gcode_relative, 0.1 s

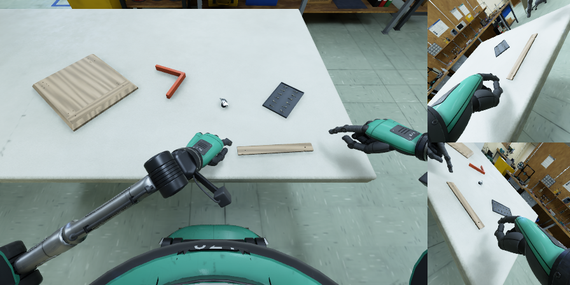R 368 -376 66, 15 9 -98, 85 49 18, 0, tips 32 78 94, 29 110 122, 5 41 64, -10 38 58, -22 37 55. L 350 -3 31, 14 -9 -99, -84 52 -17, 0, tips 32 -78 94, 28 -110 122, 5 -40 64, -10 -37 59, -22 -38 54. Base. Head 0 52. Camera 133 0 503, 50 0 -87, 0 -100 0

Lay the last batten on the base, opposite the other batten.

T1 G91 G1 X-0.9 Y0.9 Z-2.7 A0.0 B0.0 C-1.0 S0.0
T2 G91 G1 X0.0 Y0.0 Z-1.6 A0.0 B0.0 C-0.5 S0.0
